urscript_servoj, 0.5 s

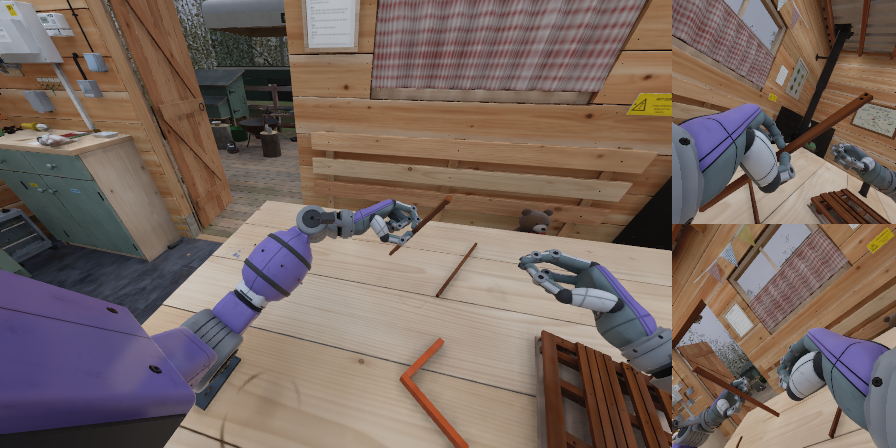R joints 52 26 -12 97 102 -43 11, 571 -65 240, -1 99 -12, 95 4 29, 0, tips 18 52 115, 22 60 122, 6 61 120, -10 40 62. L joints 52 28 -5 95 98 -50 0, 582 121 228, 8 -94 -33, -90 7 -43, 0, tips 19 -36 106, 20 -57 107, 6 -45 63, -10 -43 56. Torso joints 381. Base. Head 34 35. Camera 174 50 517, 68 46 -57, 56 -83 0
servoj([0.9067, 0.4460, -0.2052, 1.6990, 1.7743, -0.7467, 0.1903]) # right
rq_move(255) # right
set_thumb([0.018, 0.052, 0.115]) # right
set_index([0.022, 0.060, 0.122]) # right
set_middle([0.006, 0.061, 0.120]) # right
set_ring([-0.010, 0.040, 0.062]) # right
servoj([0.9117, 0.4875, -0.0802, 1.6655, 1.7144, -0.8779, -0.0022]) # left
rq_move(254) # left
set_thumb([0.019, -0.036, 0.106]) # left
set_index([0.020, -0.057, 0.107]) # left
set_middle([0.006, -0.045, 0.063]) # left
set_ring([-0.010, -0.043, 0.056]) # left
set_torso([0.381])
set_base([0.000, 0.000, 0.0000])
set_head([0.5969, 0.6093])

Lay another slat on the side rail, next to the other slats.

servoj([0.9395, 0.3135, -0.2784, 1.6414, 1.7353, -0.6694, 0.2104]) # right
rq_move(193) # right
set_thumb([0.015, 0.028, 0.124]) # right
set_index([0.024, 0.066, 0.125]) # right
set_middle([0.007, 0.067, 0.125]) # right
set_ring([-0.010, 0.040, 0.066]) # right
servoj([0.8491, 0.3289, -0.1601, 1.7835, 1.6153, -0.6527, 0.3408]) # left
rq_move(255) # left
set_thumb([0.020, -0.043, 0.103]) # left
set_index([0.020, -0.050, 0.103]) # left
set_base([0.000, 0.000, -0.0004])
set_head([0.5945, 0.6106])
